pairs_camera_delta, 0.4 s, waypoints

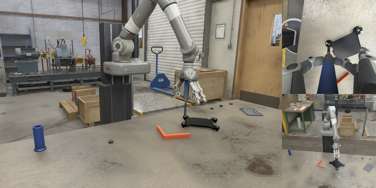R 266 22 1205, -2 98 22, 72 16 -68, 23, tips 0 -26 158, 30 103 173, 0 20 160, -30 95 176. Base. Camera 426, 0 -98 -22

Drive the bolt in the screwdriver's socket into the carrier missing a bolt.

position x=+0 y=+5 z=+1 grip=-15 thumb thumb_x=+0 thumb_y=+14 thumb_z=-6 index index_x=+0 index_y=+5 index_z=-3 middle middle_x=+0 middle_y=-26 middle_z=-16 ring ring_x=+0 ring_y=+0 ring_z=+0 | base forward=+0 left=+0 turn_left=+0.0
